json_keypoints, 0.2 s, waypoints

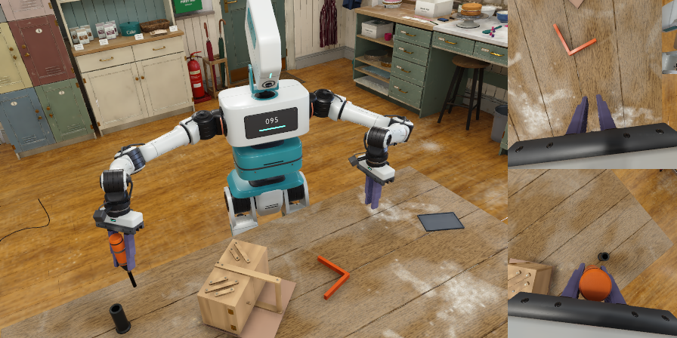R 520 -568 1029, 20 -14 -97, -57 -82 0, 36. L 451 259 978, 0 0 -100, -98 -21 0, 20. Base. Camera 1415 -338 1854, -82 16 -55, 25 97 -8
{"right": {"points": [495.8, -551.2, 1145.4, 536.4, -544.7, 1029.2, 504.3, -591.0, 1029.0]}, "left": {"points": [451.0, 259.3, 1097.9, 431.7, 254.9, 977.9, 471.1, 263.2, 978.0]}, "base": [0.0, 0.0, 0.000]}

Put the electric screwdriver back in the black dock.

{"right": {"points": [501.5, -590.0, 1138.8, 531.4, -604.1, 1023.0, 517.5, -619.1, 1023.1]}, "left": {"points": [450.8, 259.5, 1097.9, 431.5, 255.2, 977.8, 470.9, 263.5, 977.9]}, "base": [-0.1, 0.0, 0.000]}
